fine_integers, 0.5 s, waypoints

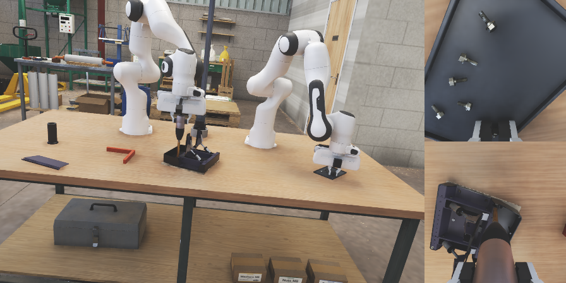R 511 -69 209, 1 0 -100, -1 -100 0, 37. L 434 646 16, 0 0 -100, 23 97 0, 6. Camera 1781 46 527, -95 2 -30, -1 99 10
51070,-6858,20853,31385,-193,96,3709,43405,64554,1603,3652,31184,35,606

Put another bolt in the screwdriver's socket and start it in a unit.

51016,-6890,20612,31377,-193,112,2717,43408,64723,1604,10757,29514,44,367
